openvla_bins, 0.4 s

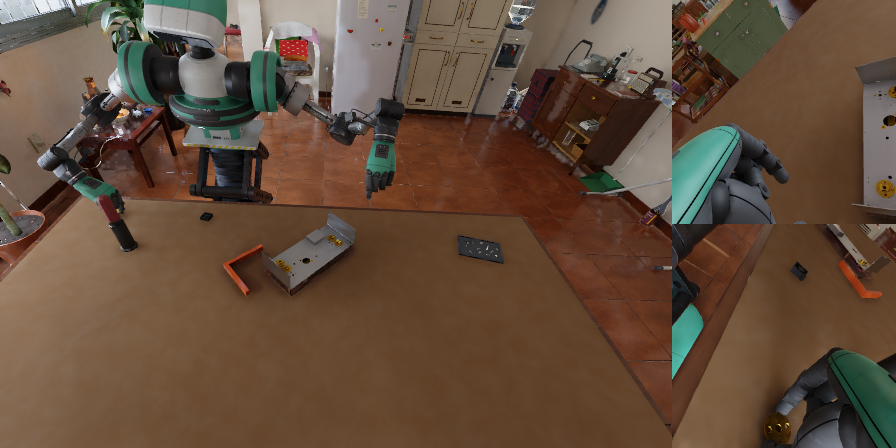R -769 -50 1067, -4 73 68, 98 16 -11, 15, tips 15 25 125, 15 64 126, 7 45 63, -10 43 56, -21 42 51. L 98 -97 875, -7 73 67, 16 -66 73, 23, tips 15 -20 125, 15 -73 125, 7 -44 75, -10 -41 66, -21 -39 60. Base. Camera 1515, 7 -73 -68

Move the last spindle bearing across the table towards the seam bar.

163 129 122 128 128 128 0 129 126 128 128 128 128 128 128 130 128 128 129 127 128 129 128 128 128 128 128 128 62 128 128 128 128 128 128 128 128 128 128 128 128 128 128 128 128 128 128
